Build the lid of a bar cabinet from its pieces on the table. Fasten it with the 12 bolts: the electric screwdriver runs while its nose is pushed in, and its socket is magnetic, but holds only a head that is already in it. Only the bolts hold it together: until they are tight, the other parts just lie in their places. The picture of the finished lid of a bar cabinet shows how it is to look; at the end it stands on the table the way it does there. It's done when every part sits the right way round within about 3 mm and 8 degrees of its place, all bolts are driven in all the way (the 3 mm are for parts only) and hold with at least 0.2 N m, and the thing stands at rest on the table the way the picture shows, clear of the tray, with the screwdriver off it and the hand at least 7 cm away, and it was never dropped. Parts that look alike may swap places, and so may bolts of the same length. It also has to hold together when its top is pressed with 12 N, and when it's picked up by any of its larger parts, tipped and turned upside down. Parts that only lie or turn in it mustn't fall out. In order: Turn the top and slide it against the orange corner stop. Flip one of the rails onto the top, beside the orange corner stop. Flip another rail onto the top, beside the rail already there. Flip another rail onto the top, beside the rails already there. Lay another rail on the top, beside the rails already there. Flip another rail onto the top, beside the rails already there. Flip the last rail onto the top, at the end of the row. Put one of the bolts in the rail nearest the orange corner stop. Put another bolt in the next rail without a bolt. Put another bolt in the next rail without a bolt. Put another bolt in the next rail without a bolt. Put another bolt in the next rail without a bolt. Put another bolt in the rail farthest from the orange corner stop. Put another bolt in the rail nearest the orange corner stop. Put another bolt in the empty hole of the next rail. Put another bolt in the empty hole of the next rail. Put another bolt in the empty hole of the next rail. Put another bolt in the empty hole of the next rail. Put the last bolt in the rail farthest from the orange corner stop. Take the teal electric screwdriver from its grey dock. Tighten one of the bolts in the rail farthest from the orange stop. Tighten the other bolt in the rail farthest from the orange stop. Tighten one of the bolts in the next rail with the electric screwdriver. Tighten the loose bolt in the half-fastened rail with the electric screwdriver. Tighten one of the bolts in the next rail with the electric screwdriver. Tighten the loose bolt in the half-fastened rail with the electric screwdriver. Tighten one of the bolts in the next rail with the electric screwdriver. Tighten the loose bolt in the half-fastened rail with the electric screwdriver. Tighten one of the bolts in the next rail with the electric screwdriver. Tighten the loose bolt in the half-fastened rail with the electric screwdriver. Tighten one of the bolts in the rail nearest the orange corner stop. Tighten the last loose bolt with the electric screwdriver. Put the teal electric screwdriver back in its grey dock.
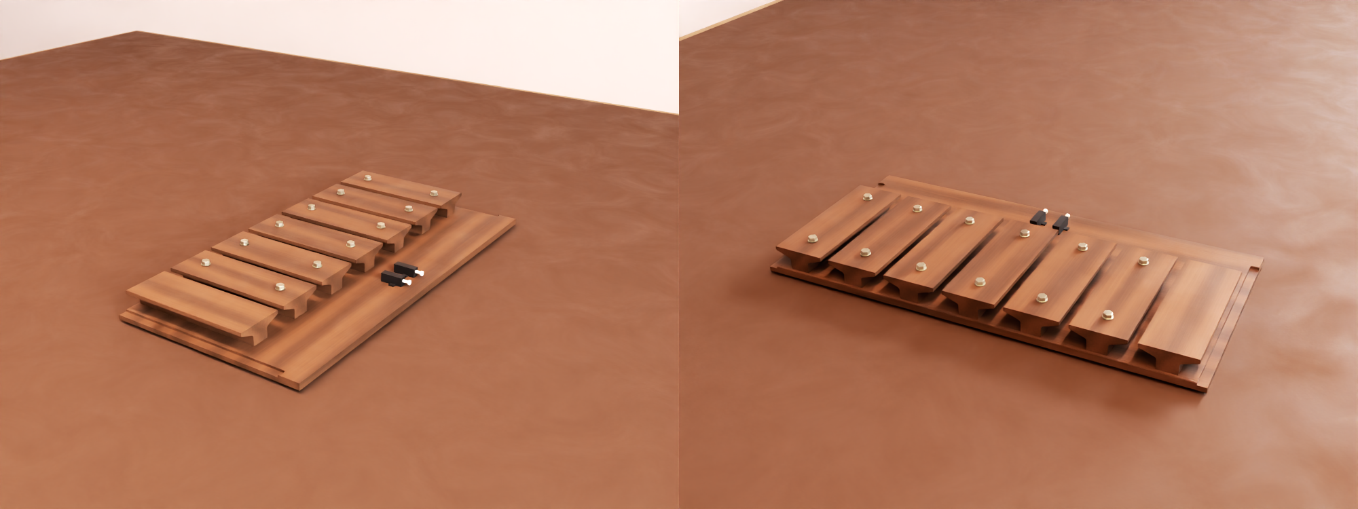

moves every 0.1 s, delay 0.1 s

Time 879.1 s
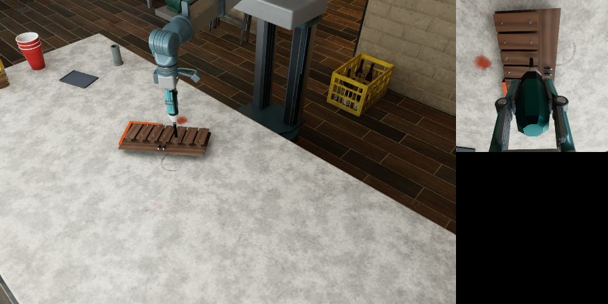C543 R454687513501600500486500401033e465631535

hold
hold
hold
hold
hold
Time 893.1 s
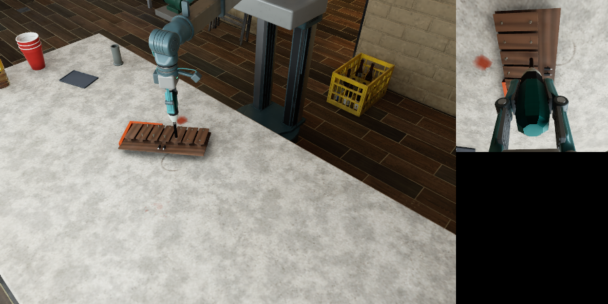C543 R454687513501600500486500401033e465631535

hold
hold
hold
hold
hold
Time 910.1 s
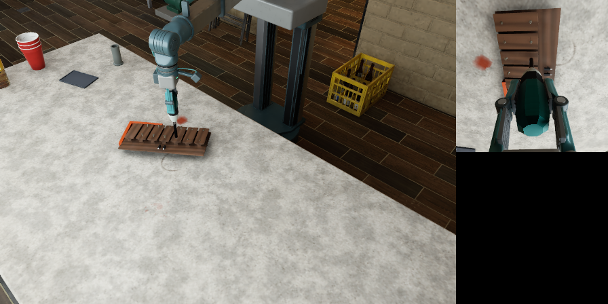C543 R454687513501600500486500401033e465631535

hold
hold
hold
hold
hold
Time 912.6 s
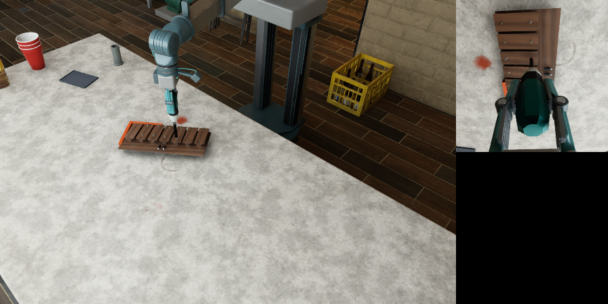C543 R454687513501600500486500401033e465631535

hold
hold
hold
hold
hold
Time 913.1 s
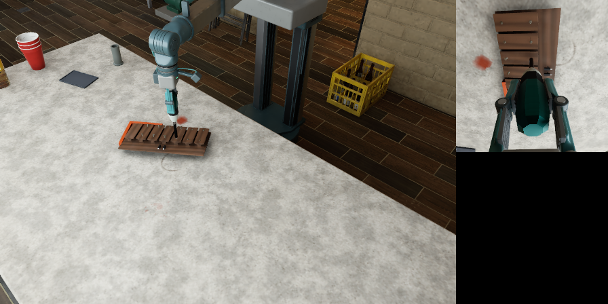C543 R454687513501600500486500401033e465631535

hold
hold
hold
hold
hold
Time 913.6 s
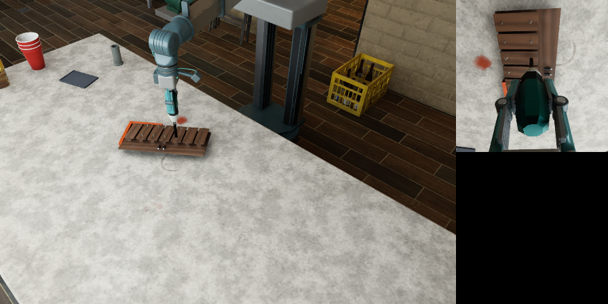C543 R454687513501600500486500401033e465631535

hold
hold
hold
hold
hold
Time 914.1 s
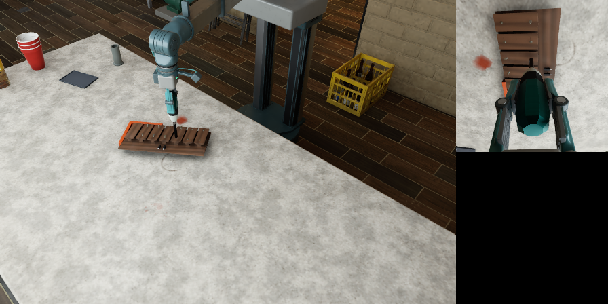C543 R454687513501600500486500401033e465631535

hold
hold
hold
hold
hold
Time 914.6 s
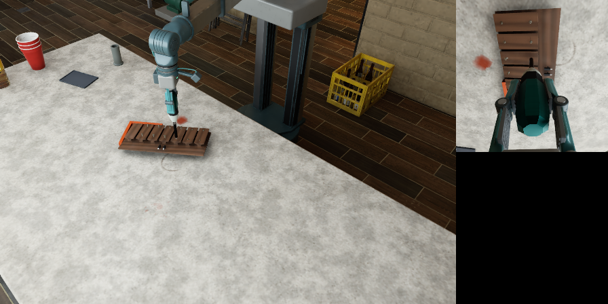C543 R454687513501600500486500401033e465631535

hold
hold
hold
hold
hold
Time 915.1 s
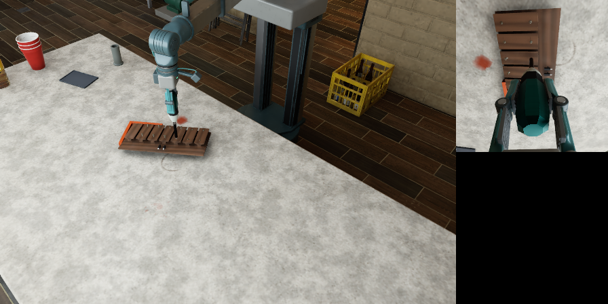C543 R454687513501600500486500401033e465631535

hold
hold
hold
hold
hold
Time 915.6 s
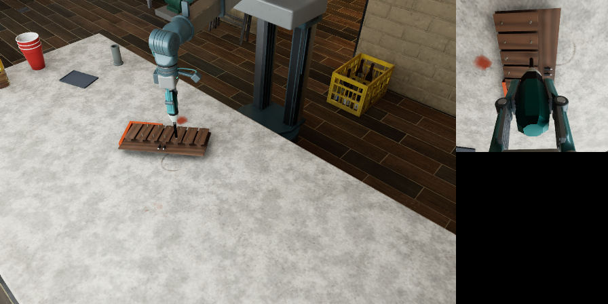C543 R454687513501600500486500401033e465631535

hold
hold
hold
hold
hold
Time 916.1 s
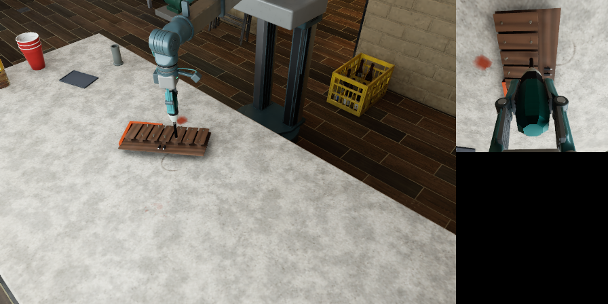C543 R454687513501600500486500401033e465631535

hold
hold
hold
hold
hold
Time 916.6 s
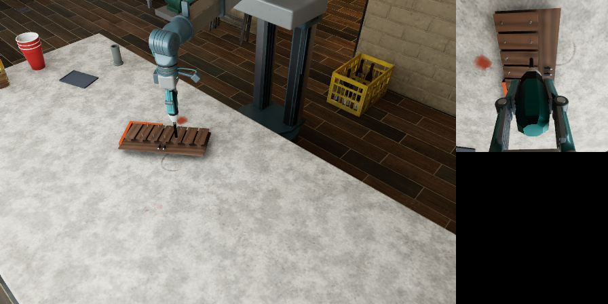C543 R454687513501600500486500401033e465631535

hold
hold
hold
hold
hold
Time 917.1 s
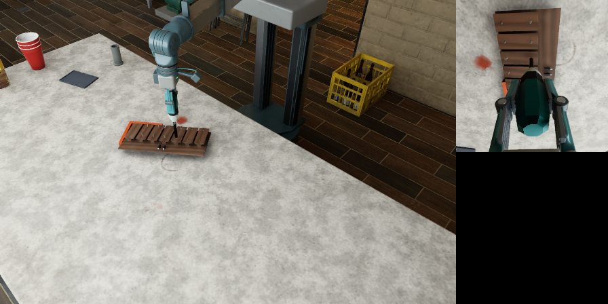C543 R454687513501600500486500401033e465631535

hold
hold
hold
hold
hold
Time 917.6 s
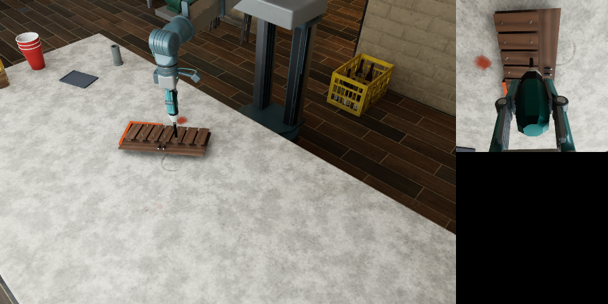C543 R454687513501600500486500401033e465631535

hold
hold
hold
hold
hold
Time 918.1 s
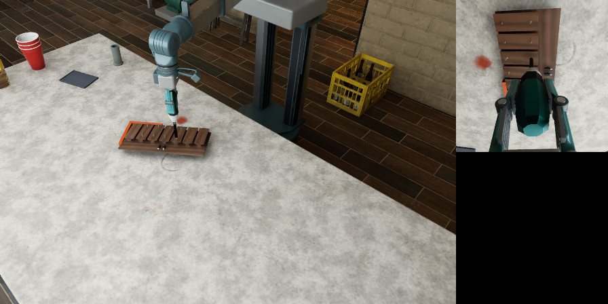C543 R454687513501600500486500401033e465631535

hold
hold
hold
hold
hold
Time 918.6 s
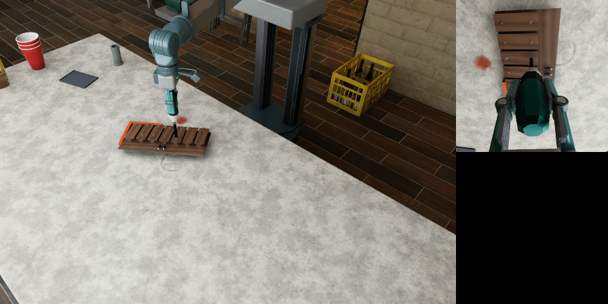C543 R454687513501600500486500401033e465631535

hold
hold
hold
hold
hold
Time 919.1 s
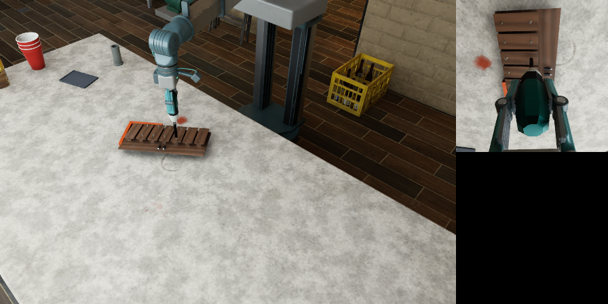C543 R454687513501600500486500401033e465631535

hold
hold
hold
hold
hold
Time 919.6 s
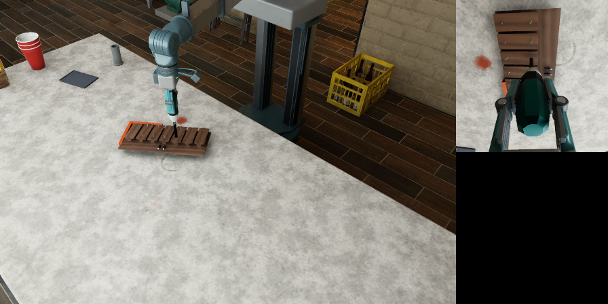C543 R454687513501600500486500401033e465631535

hold
hold
hold
hold
hold
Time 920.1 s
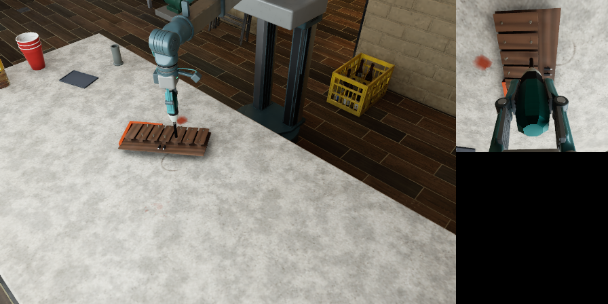C543 R454687513501600500486500401033e465631535

hold
hold
hold
hold
hold
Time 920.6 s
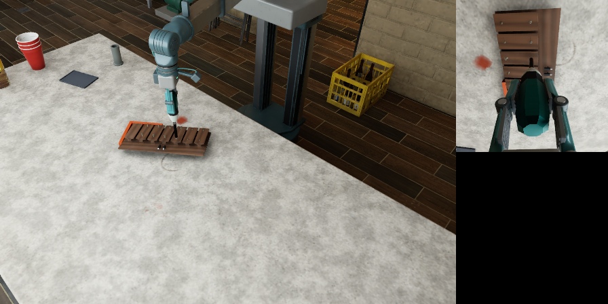C543 R454687513501600500486500401033e465631535

hold
hold
hold
hold
hold
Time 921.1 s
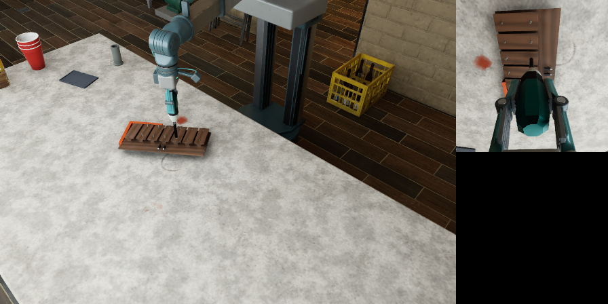C543 R454687513501600500486500401033e465631535

hold
hold
hold
hold
hold
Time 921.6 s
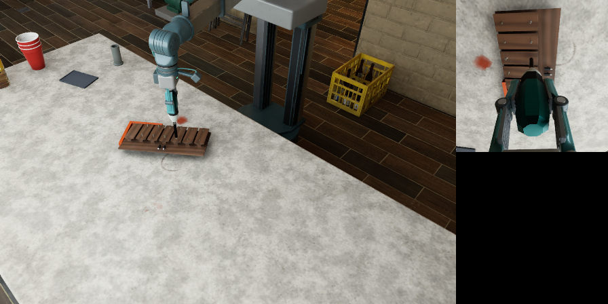C543 R454687513501600500486500401033e465631535

hold
hold
hold
hold
hold
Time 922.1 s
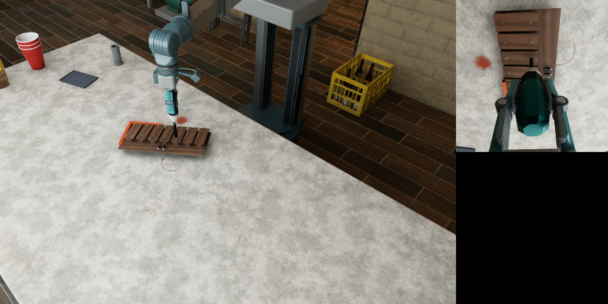C543 R454687513501600500486500401033e465631535

hold
hold
hold
hold
hold
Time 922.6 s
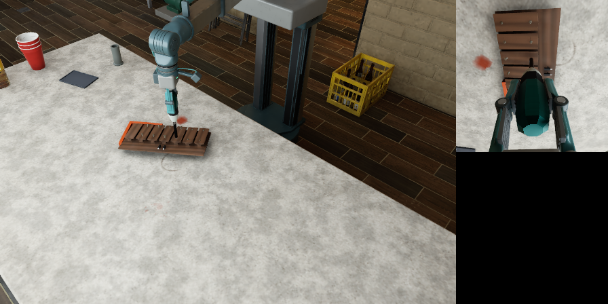C543 R454687513501600500486500401033e465631535

hold
hold
hold
hold
hold
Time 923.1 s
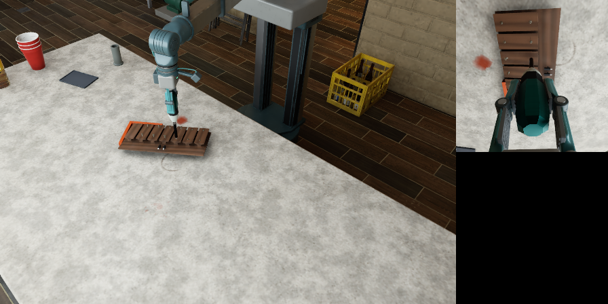C543 R454687513501600500486500401033e465631535

hold
hold
hold
hold
hold
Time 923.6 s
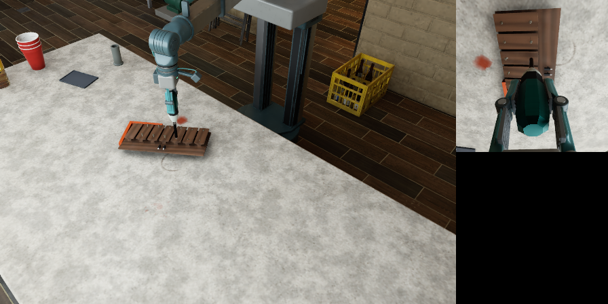C543 R454687513501600500486500401033e465631535

hold
hold
hold
hold
hold
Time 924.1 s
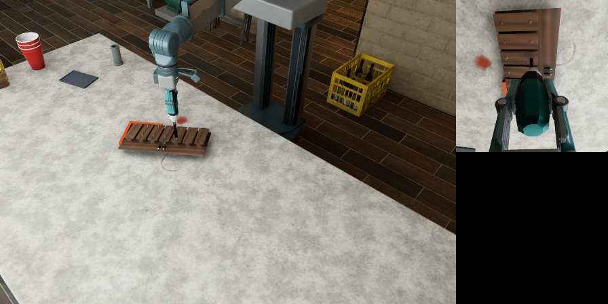C543 R454687513501600500486500401033e465631535

hold
hold
hold
hold
hold
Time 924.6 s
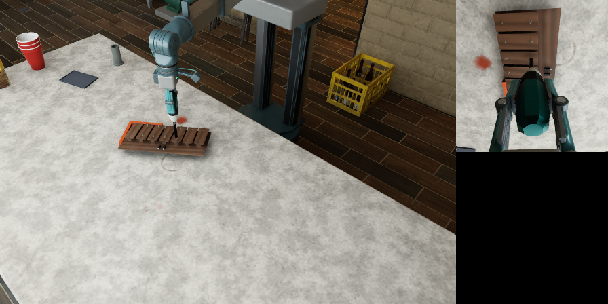C543 R454687513501600500486500401033e465631535

hold
hold
hold
hold
hold
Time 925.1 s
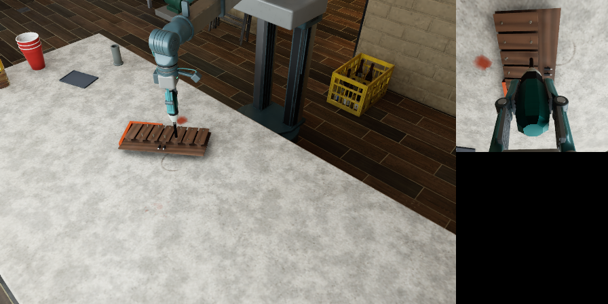C543 R454687513501600500486500401033e465631535

hold
hold
hold
hold
hold
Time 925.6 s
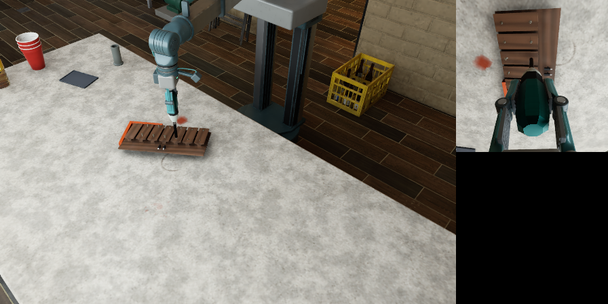C543 R454687513501600500486500401033e465631535

hold
hold
hold
hold
hold
